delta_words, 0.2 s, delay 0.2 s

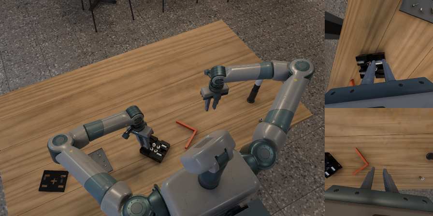R 262 1225 841, 0 100 0, 96 0 29, 31. L -81 1335 676, 15 98 -8, -86 17 47, 25. Base. Camera 1403, 1 83 56, 100 -1 0

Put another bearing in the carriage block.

R right 0 L down 3 close 25 B500500500
